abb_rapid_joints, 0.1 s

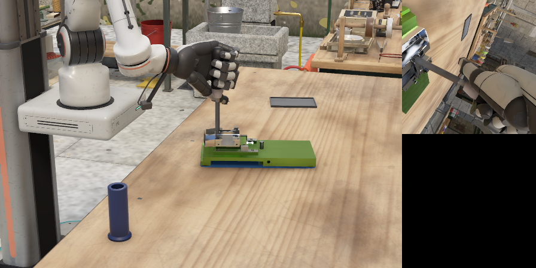R joints 47 15 123 -69 -91 -11, 598 -184 958, 96 0 -28, -1 100 -3, 0, tips 93 135 112, 31 53 96, 8 51 82, -16 51 79, -40 59 89. Torso joints 412. Base. Camera 963 -1733 1415, -28 90 -34, 95 30 0
MoveAbsJ [46.7,14.8,122.6,-68.7,-91.1,-10.8], vmax, fine, tool0;
g_MoveTo 0.0;
Set_thumb [93.4,135.1,112.4];
Set_index [31.0,53.3,96.2];
Set_middle [7.9,51.2,81.9];
Set_ring [-16.3,50.5,78.8];
Set_little [-40.4,59.0,89.3];
Set_torso [411.9];
Set_base [0.0,0.0,0.0];

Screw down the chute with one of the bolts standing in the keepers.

MoveAbsJ [46.6,15.1,122.5,-69.2,-90.9,-11.7], vmax, fine, tool0;
Set_thumb [91.0,135.8,113.2];
Set_index [31.0,53.9,93.2];
Set_middle [7.8,52.2,79.0];
Set_ring [-16.9,51.9,76.7];
Set_little [-40.6,60.3,88.7];
